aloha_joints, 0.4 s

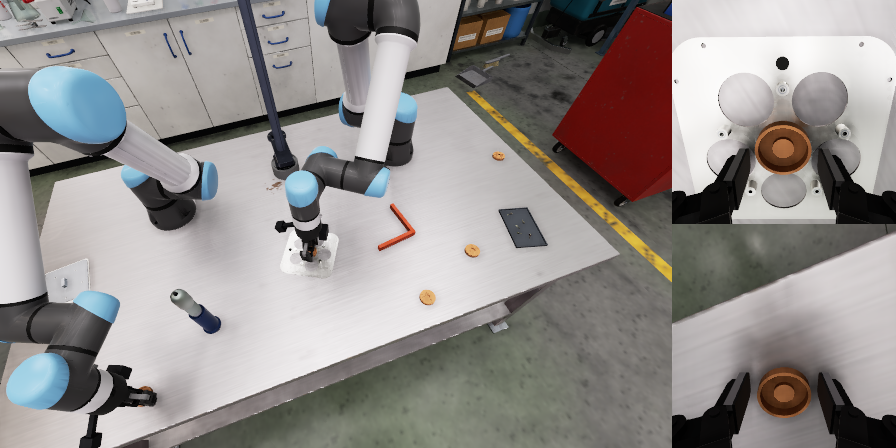R joints -22 27 108 135 90 -1, 635 -511 26, 0 0 -100, -36 -93 0, 55. L joints 38 22 116 138 90 99, 384 -8 27, 0 -1 -100, -87 50 0, 55. Camera 871 -69 829, -56 16 -81, 33 94 -4
[0.670, 0.378, 2.032, 2.414, 1.568, 1.722, 0.65, -0.388, 0.464, 1.892, 2.355, 1.567, -0.019, 0.64]

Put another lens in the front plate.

[0.670, 0.378, 2.032, 2.414, 1.568, 1.722, 0.65, -0.388, 0.463, 1.893, 2.355, 1.567, -0.019, 0.36]
